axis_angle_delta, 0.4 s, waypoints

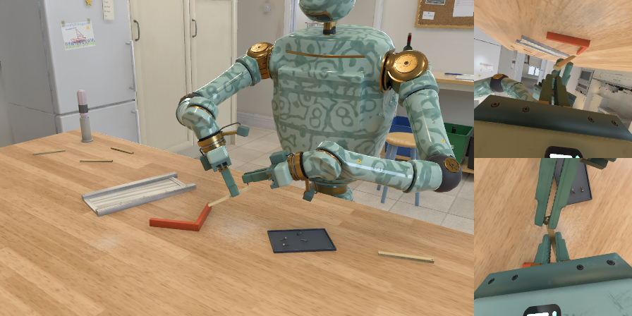R 544 -33 855, -12 41 -90, 76 63 19, 11. L 518 -7 889, 22 -91 -35, 97 25 -2, 6. Base. Camera 1325 535 1286, -77 -55 -33, -58 81 1

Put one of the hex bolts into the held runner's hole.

right position: -0.1 -0.1 0.0; rotation: -0.59 -0.56 -0.58 0.3; gripper: 0.0
left position: -0.1 0.1 -0.1; rotation: 0.62 -0.78 0.00 0.4; gripper: 0.0
base: 0.0 0.1 0.0
